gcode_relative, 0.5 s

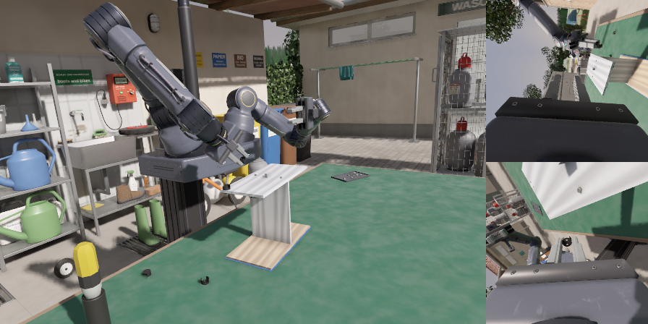R 345 -185 233, -1 77 -64, -31 -61 -73, 19. L 402 29 335, 0 -100 0, 0 0 -100, 27. Base. Camera 929 -908 436, -61 76 -23, 79 61 -7

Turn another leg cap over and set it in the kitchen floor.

T1 G91 G1 X35.0 Y83.5 Z72.5 A25.5 B-11.4 C2.5 S0.0
